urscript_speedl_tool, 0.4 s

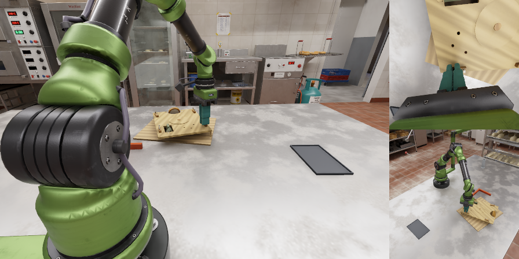R 34 255 618, 1 100 0, -37 1 93, 6. Camera 314, -1 43 90, 100 1 0

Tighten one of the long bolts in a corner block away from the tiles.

speedl(in_tool([-0.002, 0.008, 0.000, 0.01, 0.00, 1.16]), a=5)
rq_move(225)
